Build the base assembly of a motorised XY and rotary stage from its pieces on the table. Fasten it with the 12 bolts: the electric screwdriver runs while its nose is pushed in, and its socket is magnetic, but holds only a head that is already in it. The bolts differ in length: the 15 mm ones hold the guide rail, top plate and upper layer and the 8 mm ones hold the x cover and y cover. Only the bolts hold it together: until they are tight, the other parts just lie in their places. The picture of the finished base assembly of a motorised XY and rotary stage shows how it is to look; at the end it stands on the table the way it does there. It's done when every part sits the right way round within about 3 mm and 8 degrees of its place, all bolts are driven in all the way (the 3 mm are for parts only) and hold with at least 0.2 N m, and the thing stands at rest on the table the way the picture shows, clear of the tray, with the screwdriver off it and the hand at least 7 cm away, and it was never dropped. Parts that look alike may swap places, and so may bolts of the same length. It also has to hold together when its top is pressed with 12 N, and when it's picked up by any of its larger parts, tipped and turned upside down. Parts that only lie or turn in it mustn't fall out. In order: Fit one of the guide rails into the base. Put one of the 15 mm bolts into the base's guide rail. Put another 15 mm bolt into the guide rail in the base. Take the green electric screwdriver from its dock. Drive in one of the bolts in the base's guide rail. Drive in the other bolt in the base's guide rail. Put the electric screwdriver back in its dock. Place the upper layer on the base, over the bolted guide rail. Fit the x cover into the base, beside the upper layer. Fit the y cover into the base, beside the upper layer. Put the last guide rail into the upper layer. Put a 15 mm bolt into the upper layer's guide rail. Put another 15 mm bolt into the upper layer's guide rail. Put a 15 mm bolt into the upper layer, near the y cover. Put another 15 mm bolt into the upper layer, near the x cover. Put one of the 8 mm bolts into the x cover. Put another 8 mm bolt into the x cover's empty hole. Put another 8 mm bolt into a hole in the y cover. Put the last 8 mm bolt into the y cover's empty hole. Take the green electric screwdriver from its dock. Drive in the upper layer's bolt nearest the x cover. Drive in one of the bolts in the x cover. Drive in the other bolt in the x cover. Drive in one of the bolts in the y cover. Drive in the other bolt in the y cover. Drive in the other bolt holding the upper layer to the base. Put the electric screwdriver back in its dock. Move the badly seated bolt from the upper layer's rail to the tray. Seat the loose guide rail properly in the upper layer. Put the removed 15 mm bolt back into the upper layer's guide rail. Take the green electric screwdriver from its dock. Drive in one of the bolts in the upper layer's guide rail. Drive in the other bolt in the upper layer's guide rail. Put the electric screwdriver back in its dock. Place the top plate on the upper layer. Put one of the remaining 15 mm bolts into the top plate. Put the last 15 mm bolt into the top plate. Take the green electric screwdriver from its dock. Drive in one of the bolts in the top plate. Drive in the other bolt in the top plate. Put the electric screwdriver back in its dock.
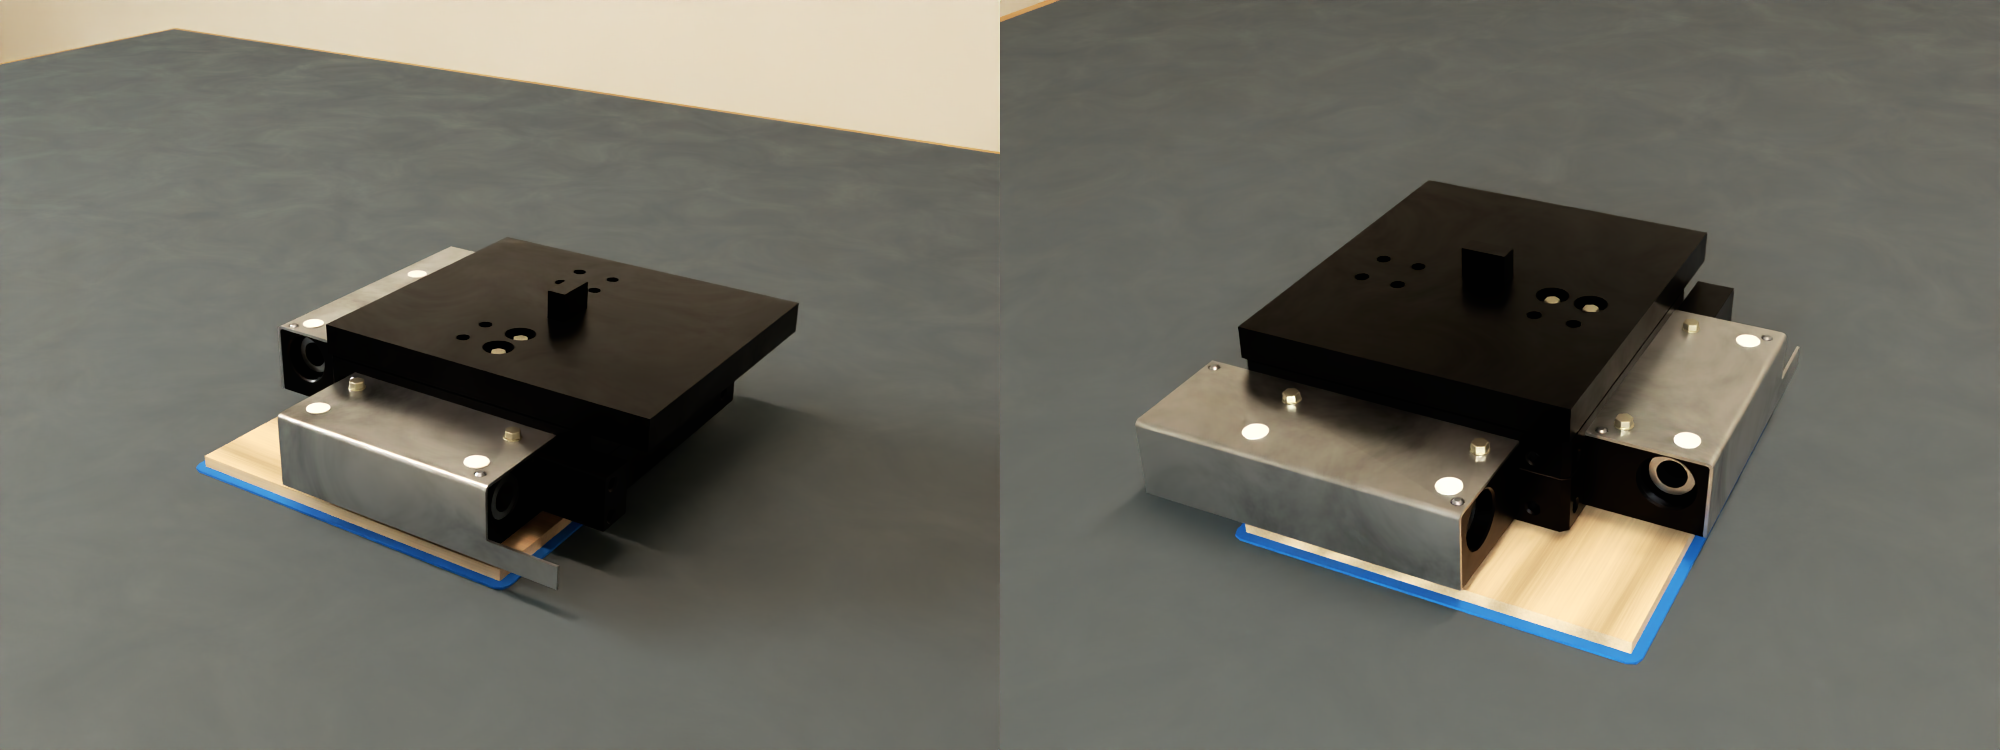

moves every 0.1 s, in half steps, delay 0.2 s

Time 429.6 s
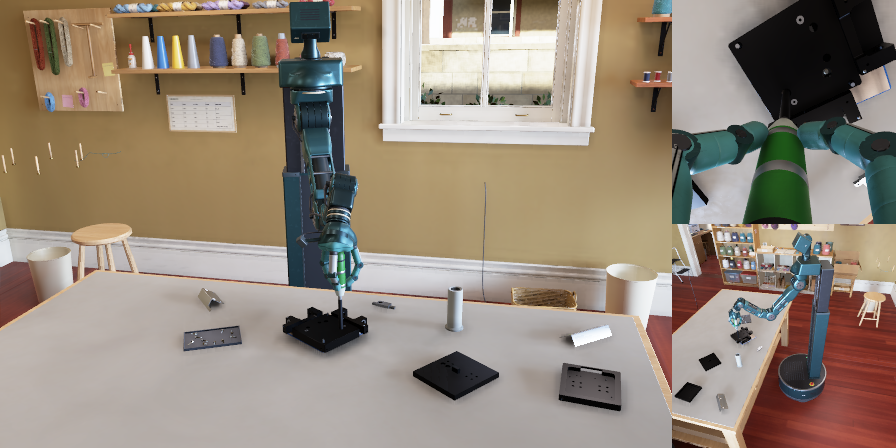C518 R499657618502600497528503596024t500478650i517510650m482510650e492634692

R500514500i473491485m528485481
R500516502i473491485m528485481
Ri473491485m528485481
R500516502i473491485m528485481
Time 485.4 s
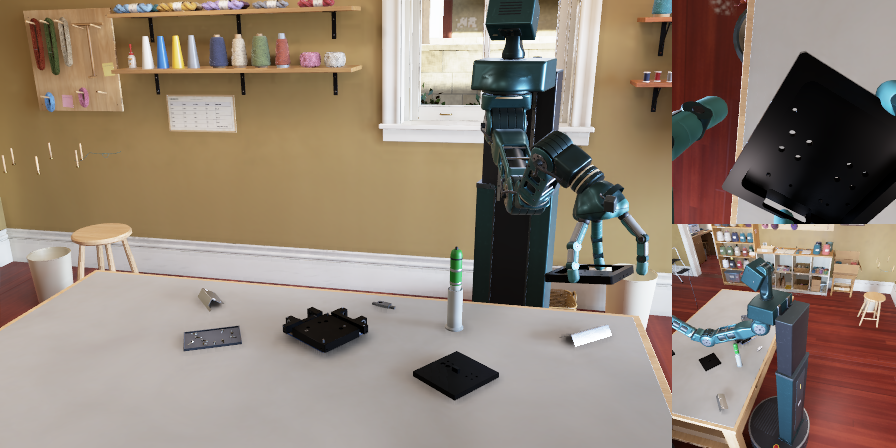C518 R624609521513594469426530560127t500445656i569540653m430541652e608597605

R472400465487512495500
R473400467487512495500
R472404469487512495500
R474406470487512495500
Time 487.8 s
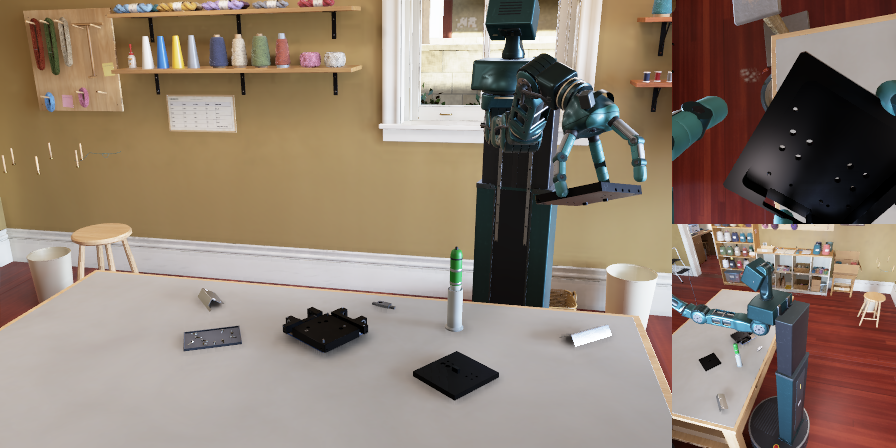C518 R612567505514585449441548565127t500445656i569540653m430541652e602561602

R499454503e501456497
R501442502e501446497
R501438502e501438497
R501428502e501430497
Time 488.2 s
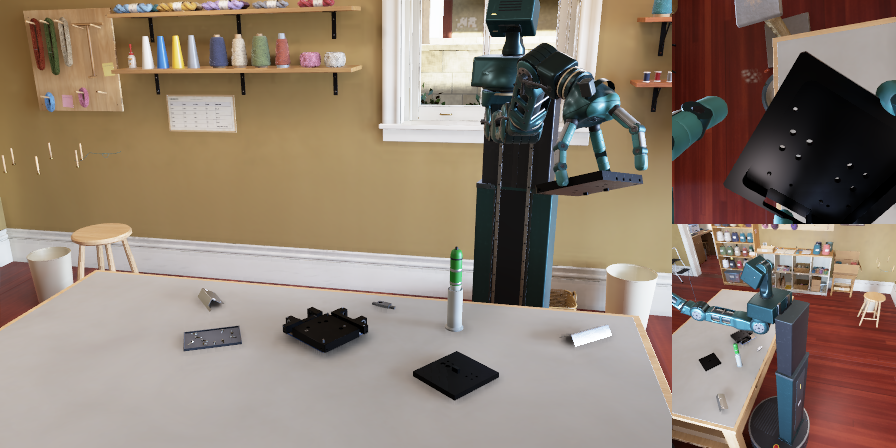C518 R611560505514585449441548565127t500445656i569540653m430541652e602554602

R499424503e500428496
R499424503e500428496
R498424501e499430494
R500430500e500436491
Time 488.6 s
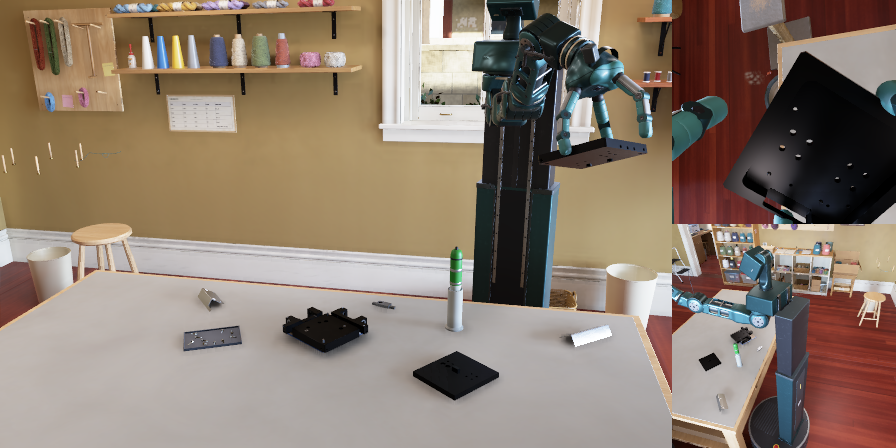C518 R612547505514585449441549565127t500445656i569540653m430541652e602541603

R500436500e499444489
R500446500e498454487
R500458500e497466486
R499470498e497478486
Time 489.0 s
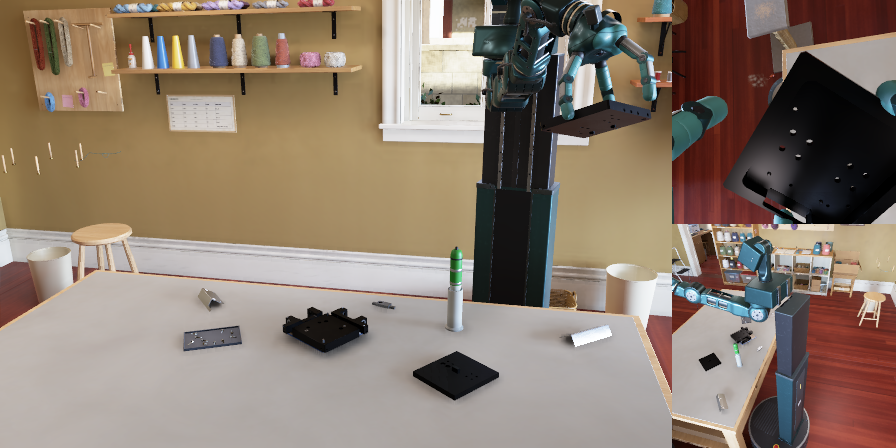C518 R612533505513584448441549564127t500445656i569540653m430541652e602526603

Re498492487
R500494500503500501500e499500489
hold
hold
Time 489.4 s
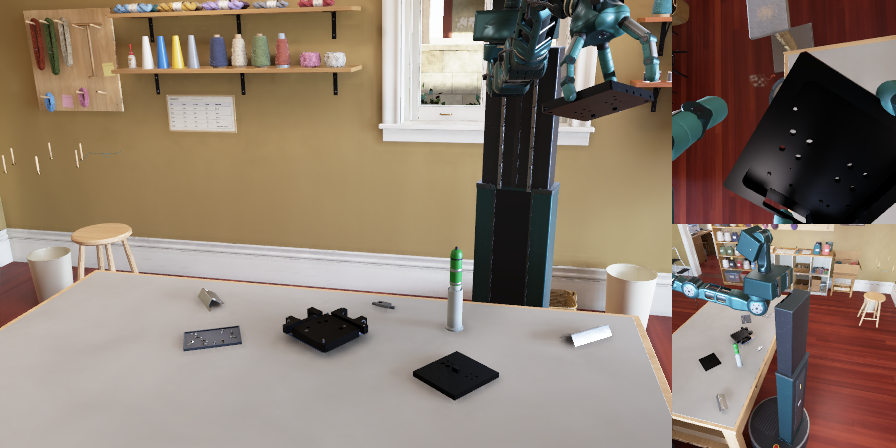C518 R612527505513585448441549564127t500445656i569540653m430541652e602521603

hold
hold
hold
R504496503 B499500504
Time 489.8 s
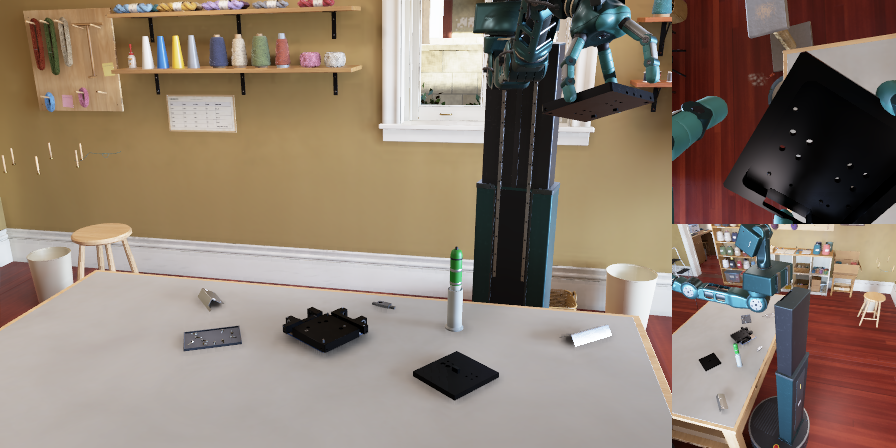C518 R612528505513585449441548565127t500445656i569540653m430541652e602521602

R514496502500498500500 B497500511
R530496501500496500500 B494500519
R545496501501494502500 B491500526
R552496503501492502500 B489500532
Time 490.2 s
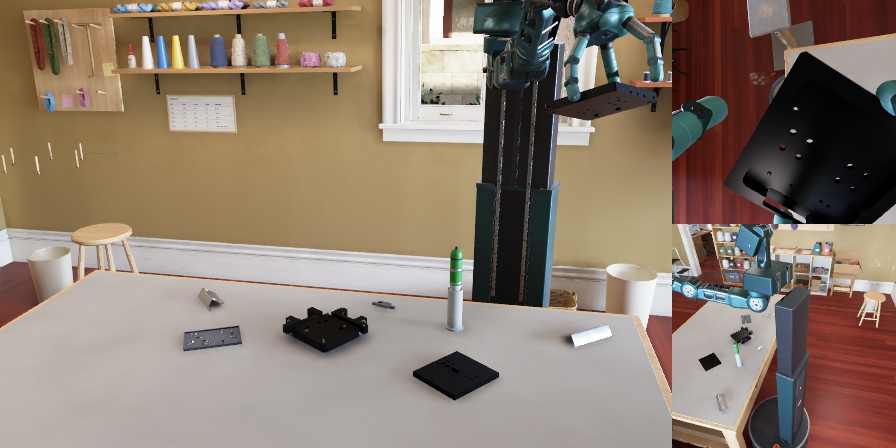C518 R615527505514585449440548564127t500445656i569540653m430541652e604521602

R551494506500492500500 B488500539
R546494507500494500500 B486499545
R543496507500494500500 B484499551
R540496508500494500500 B481499557
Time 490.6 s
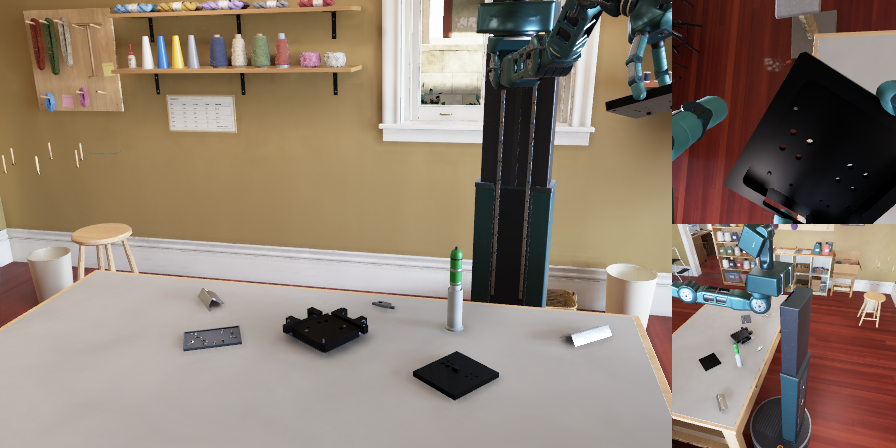C518 R643528509521585452432548555127t500445656i569540653m430541652e619520604

R539496512 B480499561
R537494516498496500500 B478499567
R534496518500494502500 B477498572
R531496516500494500500 B475498576
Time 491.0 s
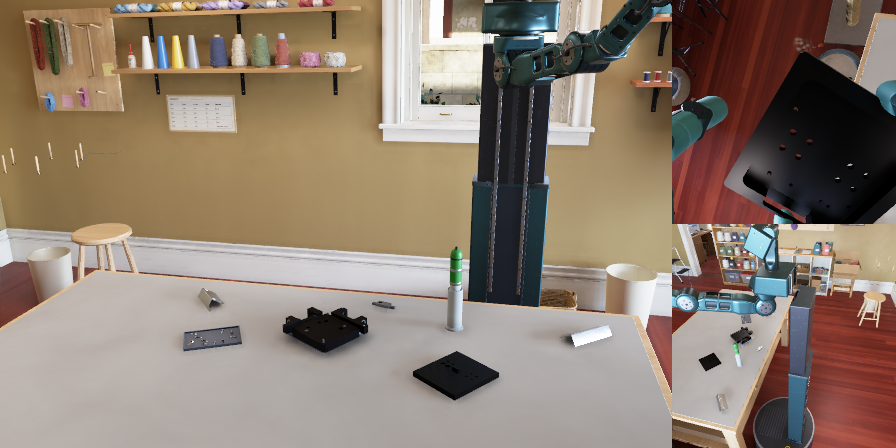C518 R685527523530585457423548541127t500445656i569540653m430541652e642519612

R528494515500496500500 B475498579
R519496513500496500500 B474498581
R516494514 B473498584
R513496513500498500500 B471498587
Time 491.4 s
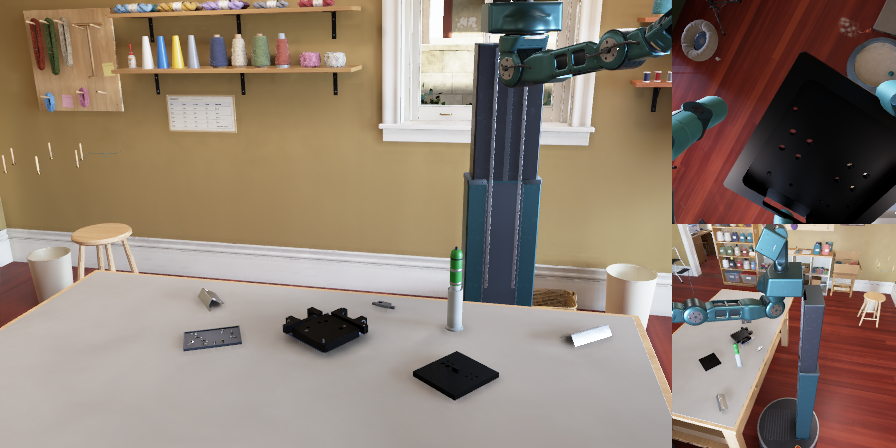C518 R732528552540585466415548521127t500445656i569540653m430541653e668518628

R512496516498498500500 B471497589
R509494516 B471497590
R505496514500498500500 B471497589
R497496503 B471497587
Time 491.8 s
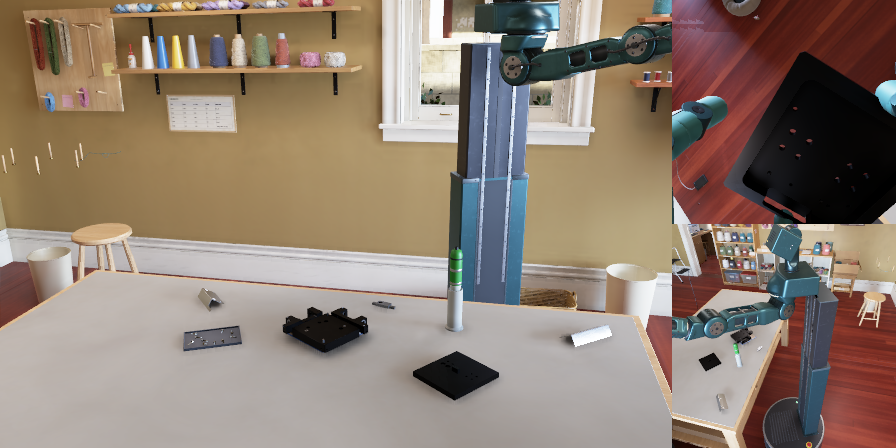C518 R773528597547585477412548497127t500445656i569540653m430541653e691518653

R491494496 B472497587
R490494493 B472497586
R492494493 B472497584
R493496493500502500500 B473498581
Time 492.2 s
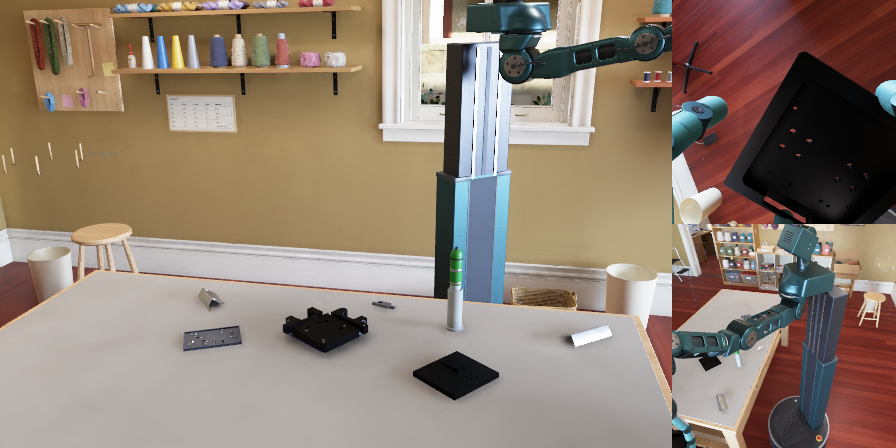C518 R801528651552585491416548474127t500445656i569540653m430541653e706518683

R490496490 B474498579
R487498484499502502500 B476498576
R491498480500502500500 B477498574
R491496476500504500500 B478498569
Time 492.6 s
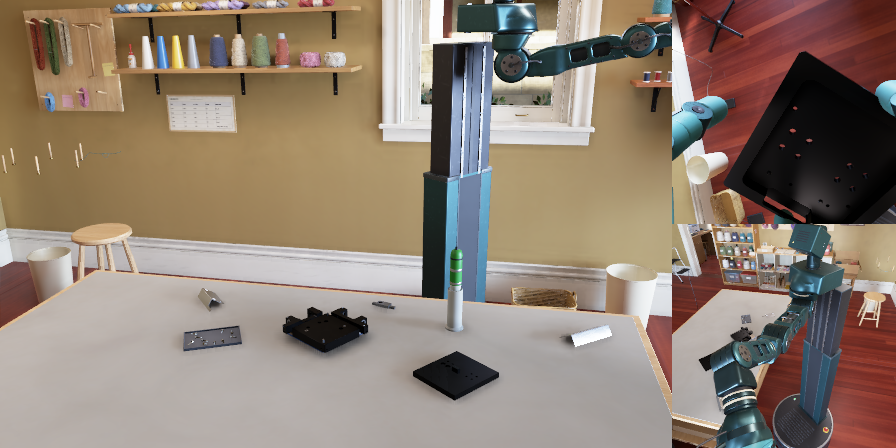C518 R812527702553585502424548456127t500445656i569540653m430541653e713518712

R492498472500504500500 B479498563
R491496469500504500500 B481498558
R492498464500504500500 B483498552
R493498459500506500500 B485499547
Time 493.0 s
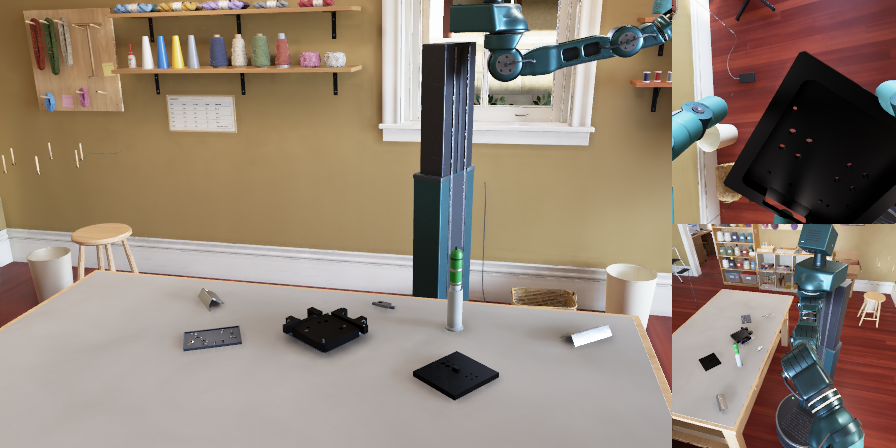C518 R812527743551585512433548443127t500445656i569540653m430541653e713518736

R495500456498506501500 B487499540
R497498456500506500500 B490499534
R498496456500506500500 B492499528
R499498456500506500500 B494499522
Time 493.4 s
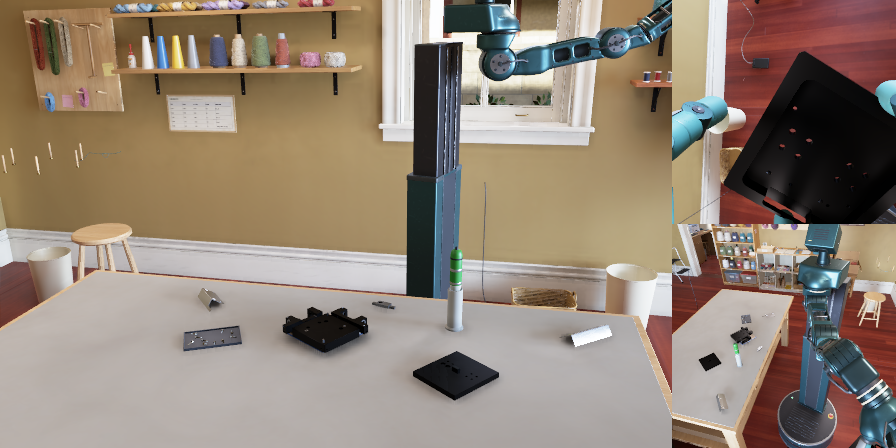C518 R807528767550585517439548437127t500445656i569540653m430541653e710520750

R498496457500506500500 B496499515
R497498453500506500500 B498499508
R499498452501506502500 B497499503
R500498459499506503500 B492499501
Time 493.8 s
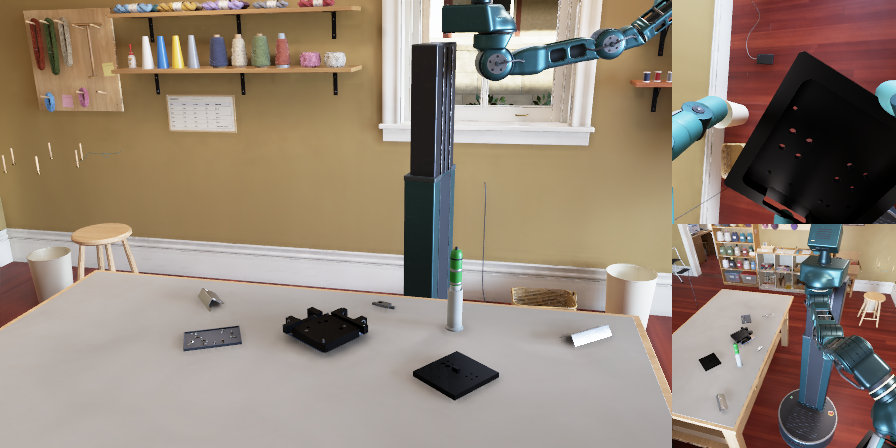C518 R804527772550585518441548436127t500445656i569540653m430541653e708521753

R497496473 B484499500
R491494489499502498500 B476499498
R487490495499502498500 B468499494
R487492490 B461500492
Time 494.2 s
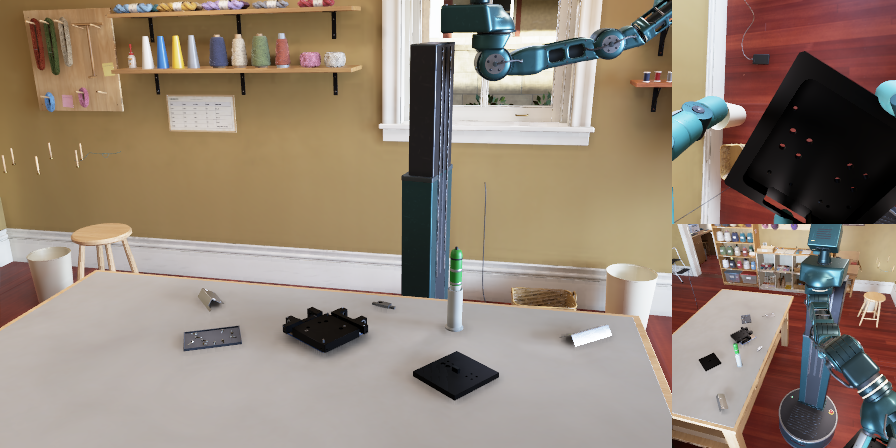C518 R803528767549585517439548437127t500445656i569540653m430541653e705520752

R491494484498502501500 B454500491
R494496485500502500500 B449500492
B443501492
R497496503 B439501492
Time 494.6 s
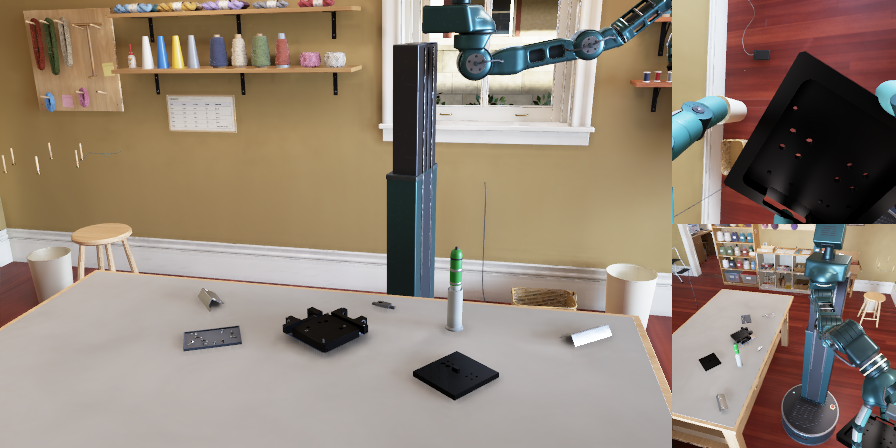C518 R788528772550585516438548438127t500445656i569540653m430541653e692521758

B434501493
R495494513 B430501496
R494494511 B427501495
R495494509 B425502496
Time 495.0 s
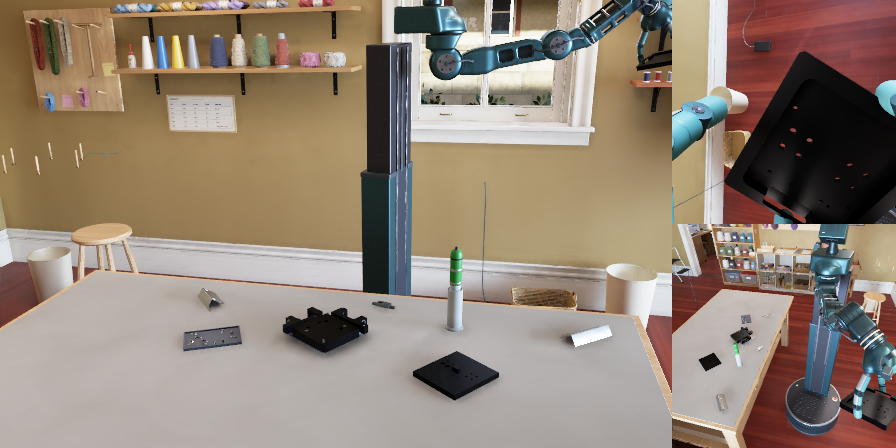C518 R766528781550585516438548438127t500445656i569540653m430541653e670521767

R497498503 B423502496
R497498503 B423502498
R498498510500498500500 B423501501
R498496512 B425501501
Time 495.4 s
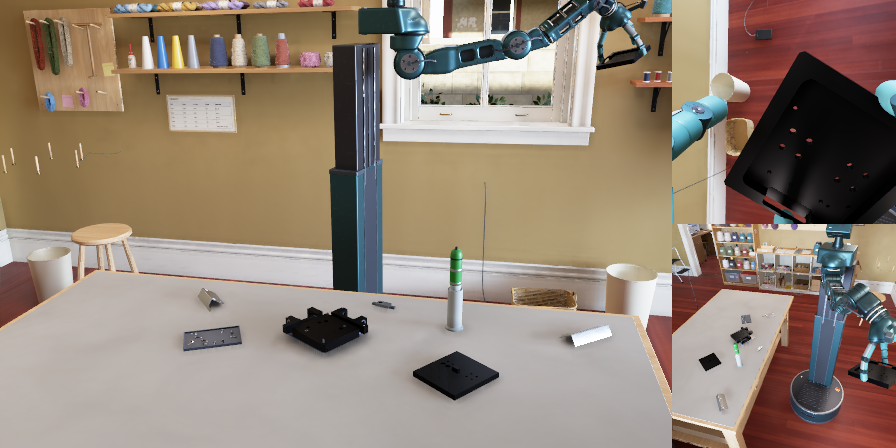C518 R739527794550585515437548439127t500445656i569540653m430541653e642521781

R498496512498498501500 B427501501
B428501501
B432501502
B436501502
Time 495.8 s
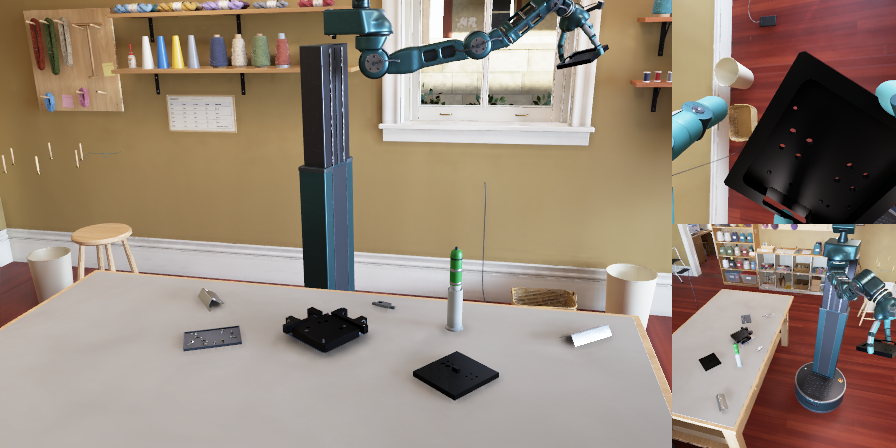C518 R711527810550585515438548438127t500445656i569540653m430541653e615521796

B441501502
B446501502
R500500500 B452501502
B459501502
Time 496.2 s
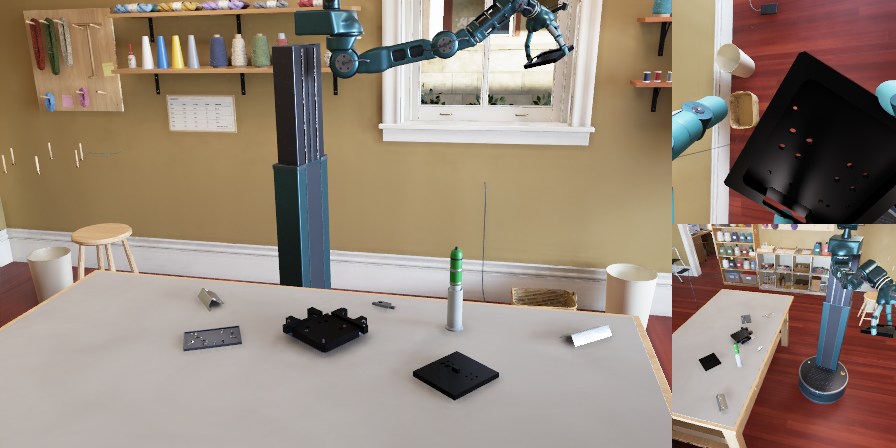C518 R687527822550585515438548438127t500445656i569540653m430541653e591520808

B466500502
B473500502
B480500501
R504500494 B487500499
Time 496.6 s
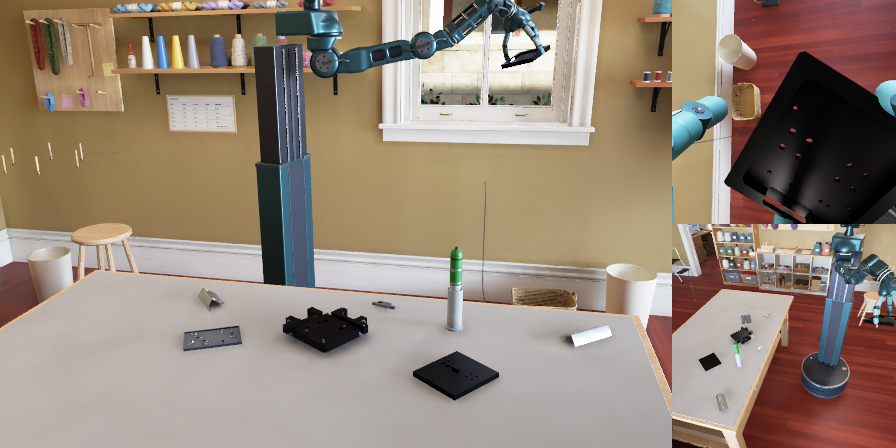C518 R671527830550585515438548438127t500445656i569540653m430541653e575521816

R502500490
R502500488 B500500495
R501500482500502500500 B504500490
R500500470500504500500 B507500483
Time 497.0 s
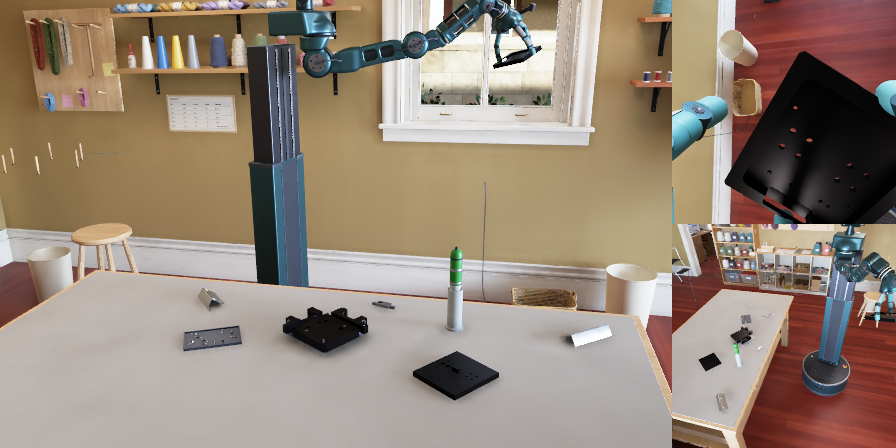C518 R666527833550585515438548438127t500445656i569540653m430541653e570520819

R498498460500506500500 B509500476
R495496456500506500500 B511500470
R493496457500506500500 B513500465
R492496462500506500500 B516500460
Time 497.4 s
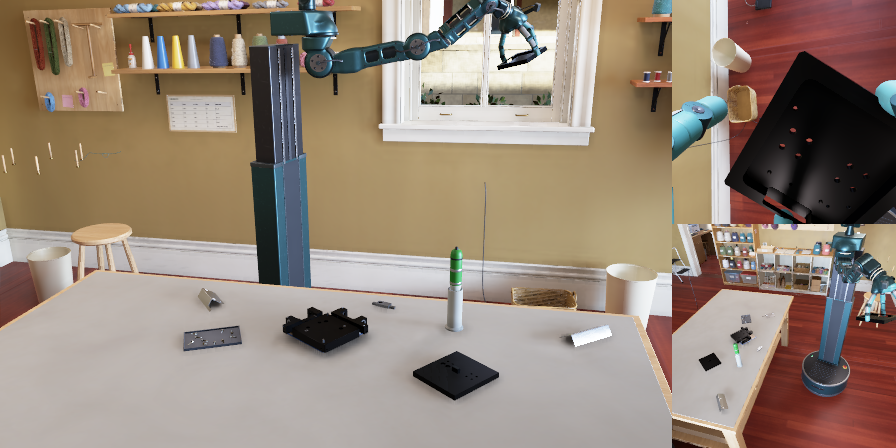C518 R668527820551585512434548442127t500445656i569540653m430541653e571521811

R492498464500506500500 B519500454
R493500463500506500500 B521499448
R491500463 B522499443
R487498463500504500500 B524499438
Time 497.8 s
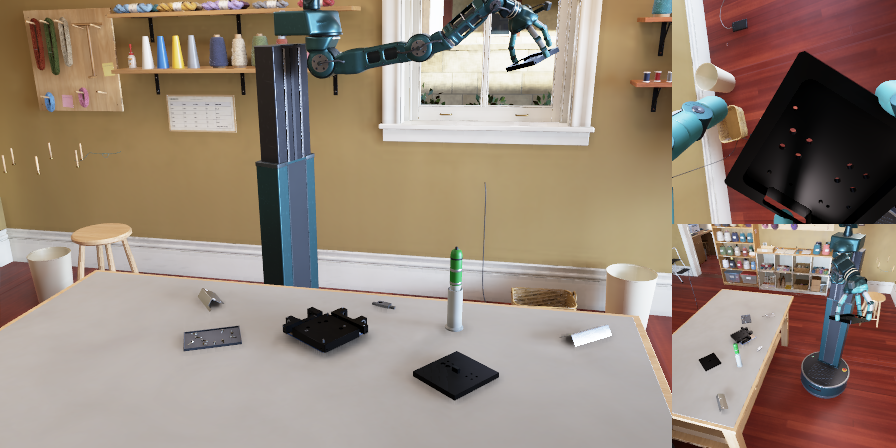C518 R668527788553585505426548452127t500445656i569540653m430541653e572522794

R484494467500506500500 B526499434
R484496470 B528498428
R485496471498504501500 B530498423
R482498470499506501500 B531498421
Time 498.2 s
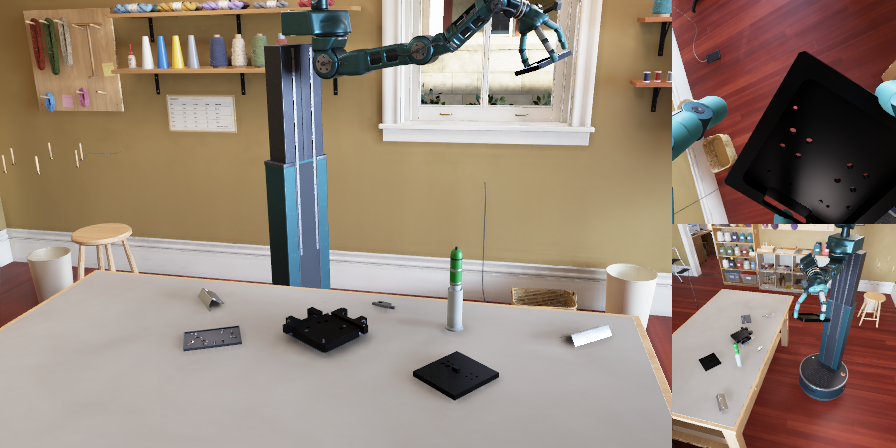C518 R663527743553585494419549468127t500445656i569540653m430541653e570523769

R484498477 B533498418
R483498480500504500500 B534497414
R482494484 B535497411
R481498485500504500500 B535497411
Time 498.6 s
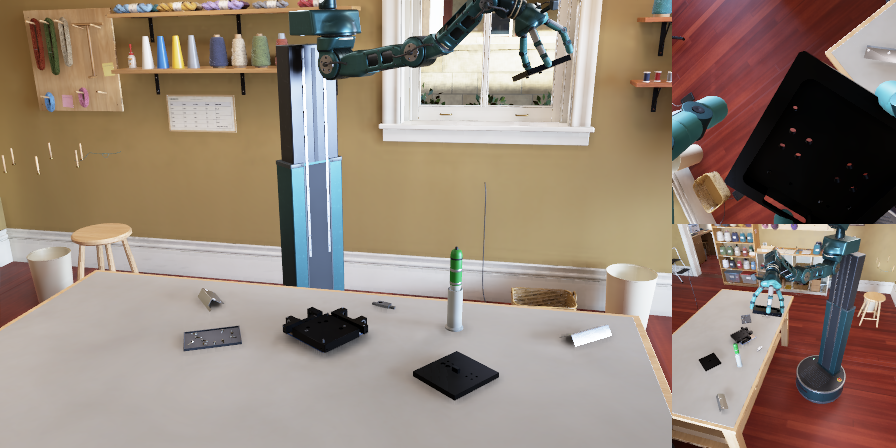C518 R646528692549585482413548489127t500445656i568540653m430541653e562522740

R486496492 B536497410
R488496497 B537496408
R490496498 B537496407
R491496497 B537496408
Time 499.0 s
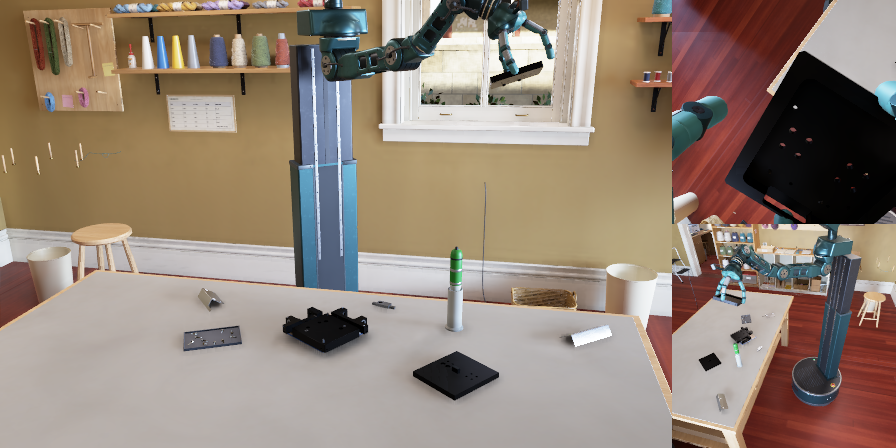C518 R613528642543585469413548513127t500445656i568539653m430541653e545523711

R496496501 B537496410
B537496410
R501496506 B537496411
R504496506 B536496413
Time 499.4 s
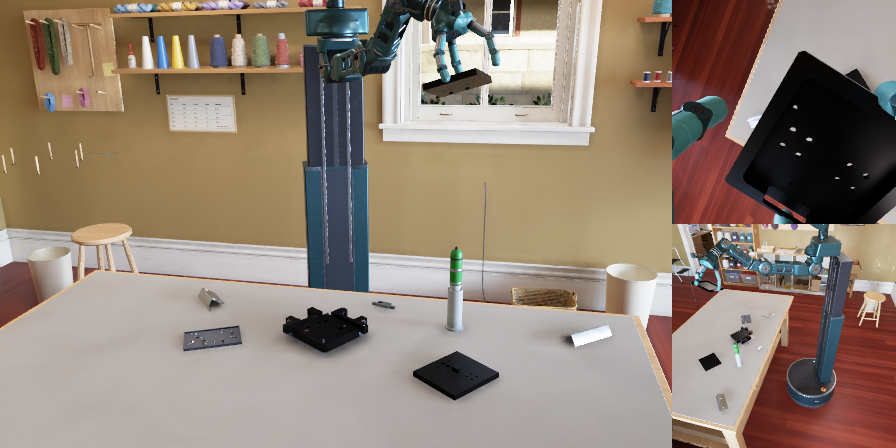C518 R568527602533585459420548535127t500445656i568539653m430540653e521522686

R508496506 B535496416
R511496507500498500500 B534497417
R513496506 B534497420
R515496505500496500500 B532497422
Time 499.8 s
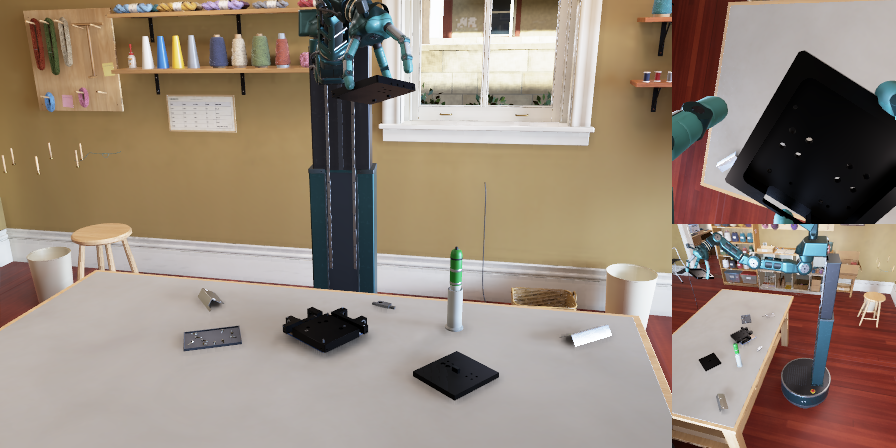C518 R519528576521585452431548554126t500445656i568539653m430540653e494523669

R513496503 B531497425
R516496503 B529497430
R521496505501498502500 B528497434
R527496501501496502500 B526498438
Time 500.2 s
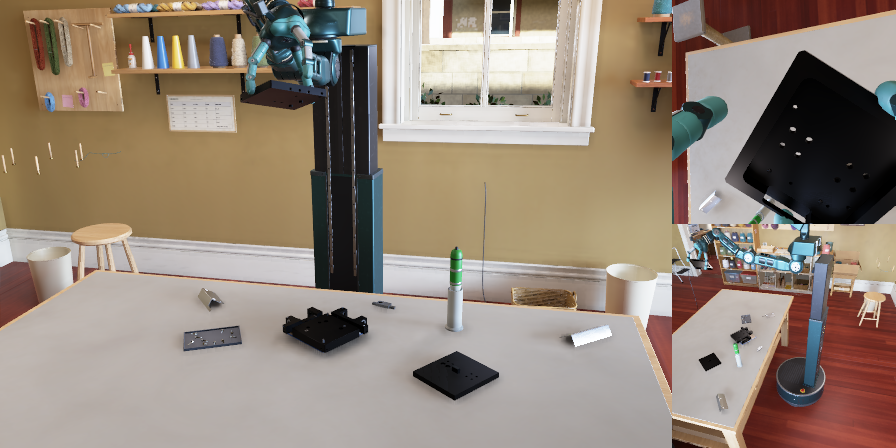C518 R473528563511585449444548567126t500445656i568539653m430540653e468522660

R529494499500494500500 B524498443
R530494497 B522498446
R526496496500496500500 B519498451
R528496496500496500500 B517498457
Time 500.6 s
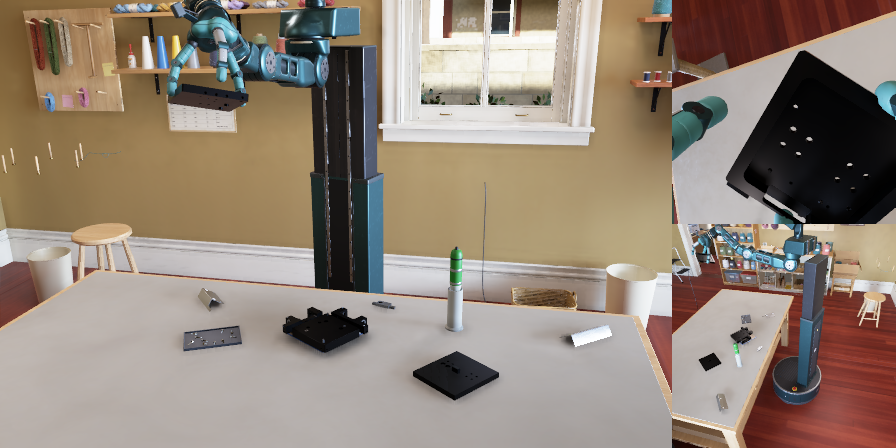C518 R436527560503585448455548575126t500445656i568539653m430540653e447522656

R534496496500496500500 B515498462
R535496493501496502500 B513498468
R538498490501494502500 B511498474
R539496488500494500500 B509499479
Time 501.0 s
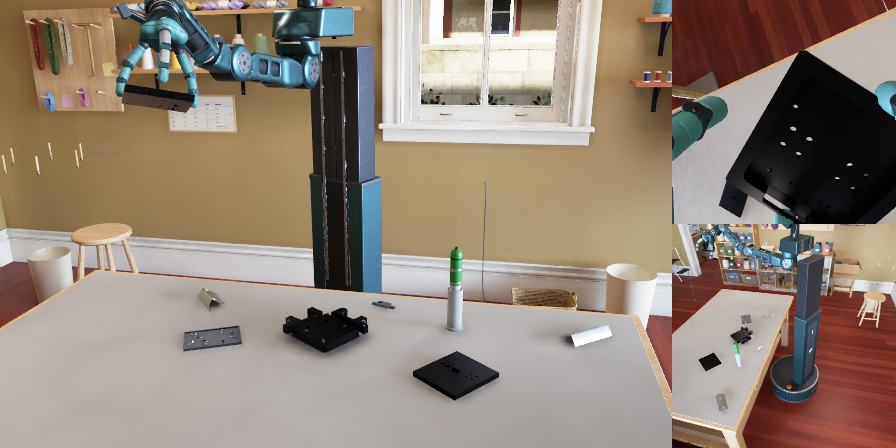C518 R412527561498585447464548580126t500445656i568539653m430540653e433522655

R539498487500494500500 B506499485
R538496488500494500500 B503499491
R537494491499494501500
R534494493
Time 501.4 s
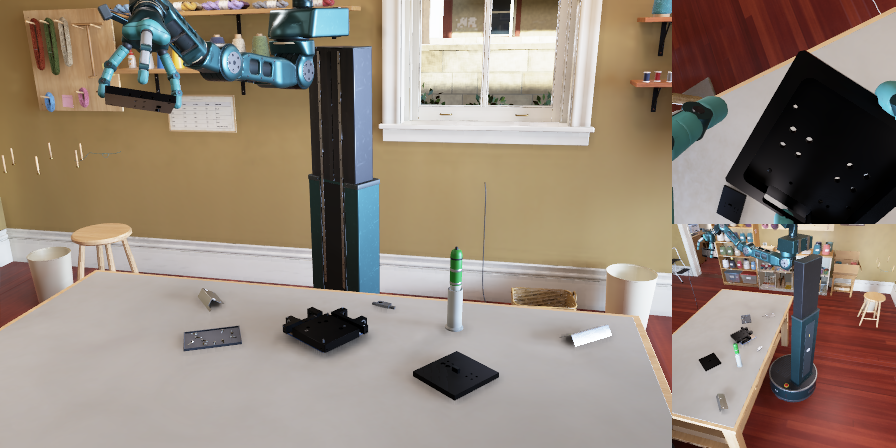C518 R406528559497585448465548581126t500445656i568539653m430540653e428521654

R523498495501498501500
R513498496
R506496500500498500500
R501498501
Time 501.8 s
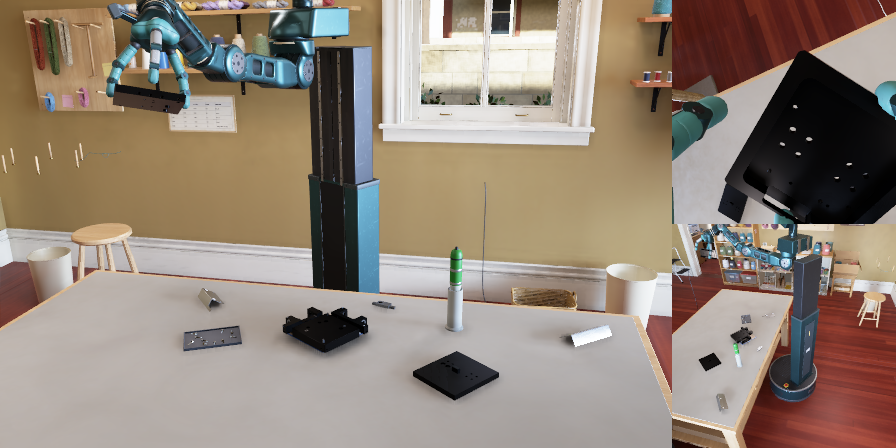C518 R411527557498585447463548579126t500445656i568539653m430540653e430522652

R501498501
R504496502
R507496502
hold
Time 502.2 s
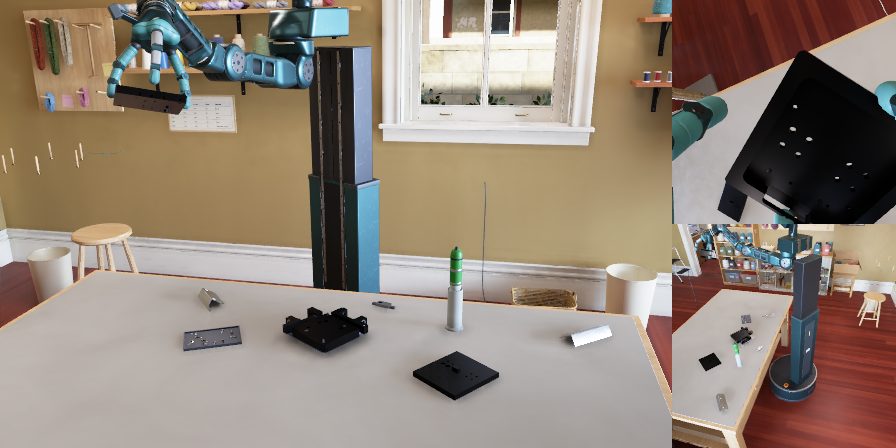C518 R411528557498585447463548579126t500445656i568539653m430540653e430522652

B500500500
hold
hold
hold
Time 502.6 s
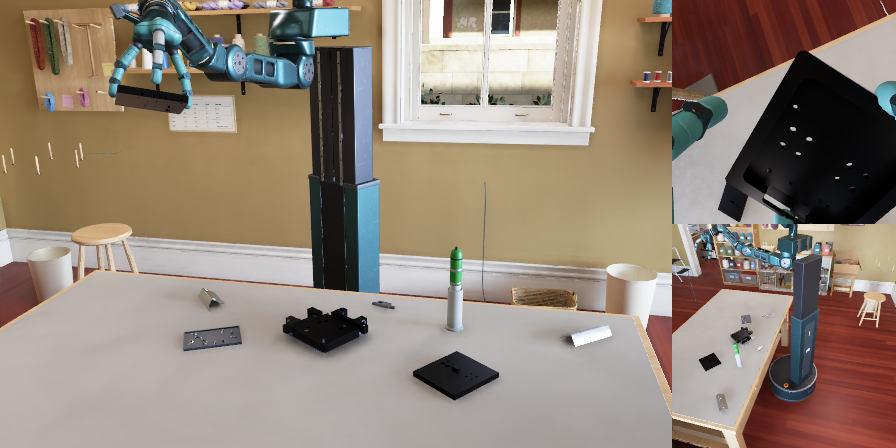C518 R412527557498585447463548579126t500445656i568539653m430540653e431522652

R500496503
hold
hold
hold
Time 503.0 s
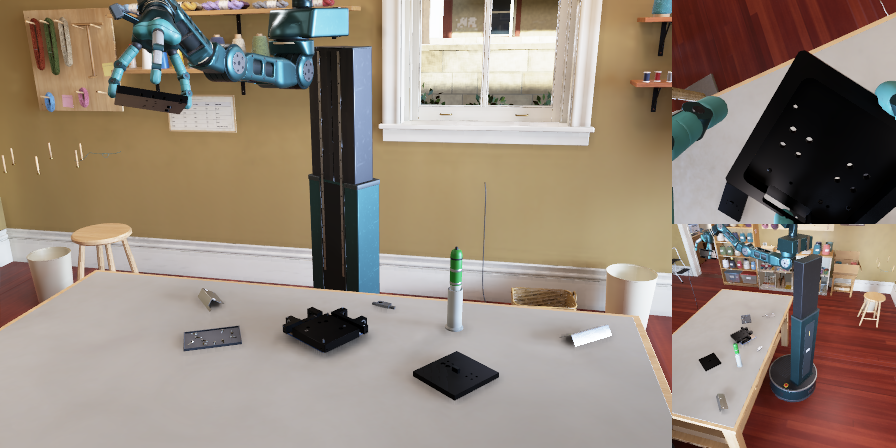C518 R412527557498585447463548579126t500445656i568539653m430540653e431522652

hold
hold
hold
R501498501
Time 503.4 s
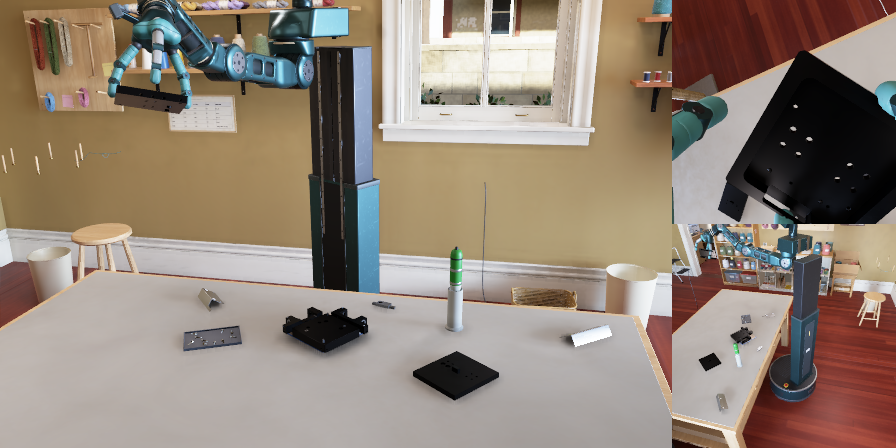C518 R412527557498585447463548579126t500445656i568539653m430540653e431522652

R501504501
R501516501
R500526503
R500522503e500522503
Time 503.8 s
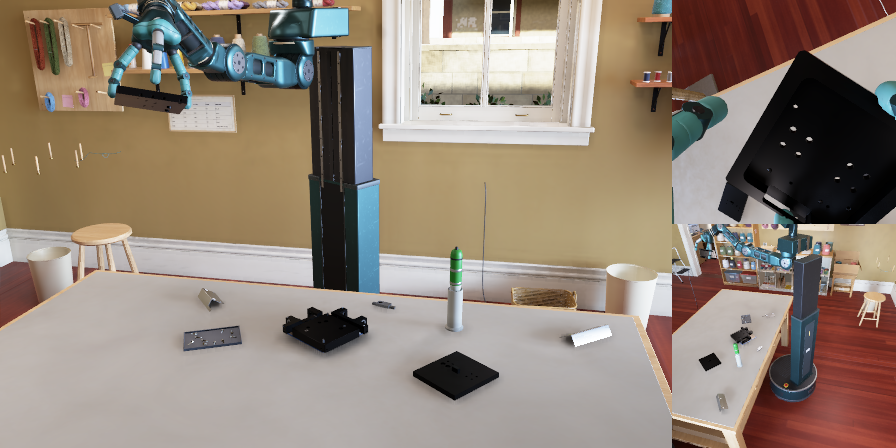C518 R412528557498585447463548579126t500445656i568539653m430540653e431522652

hold
hold
hold
hold
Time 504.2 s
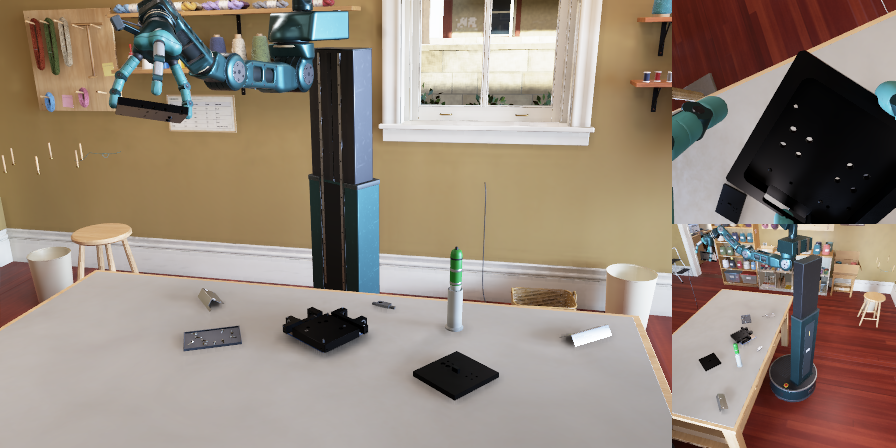C518 R412533557498585448463548579126t500445656i568539653m430540653e430527652

hold
hold
hold
hold
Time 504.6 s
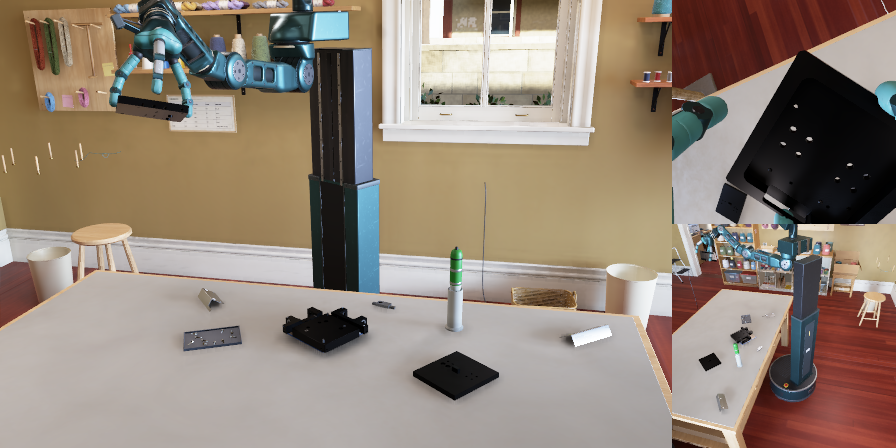C518 R412532557498585447463548579126t500445656i568539653m430540653e430527652

hold
hold
hold
hold
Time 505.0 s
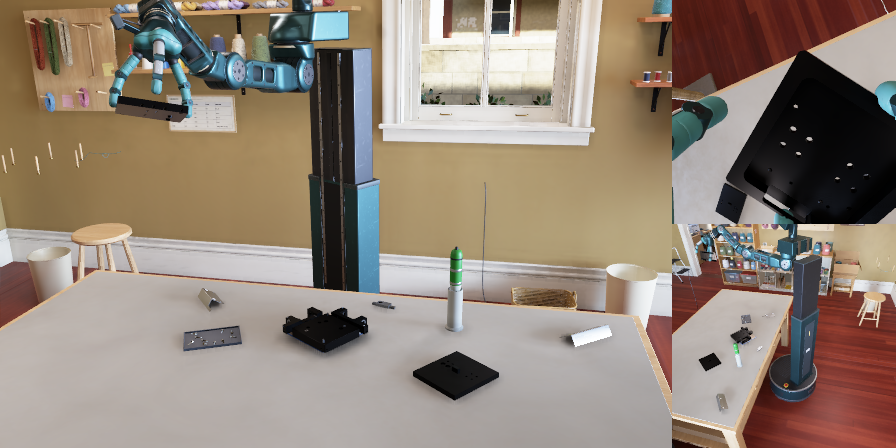C518 R412532557498585447463548579126t500445656i568539653m430540653e430527652

hold
hold
hold
hold
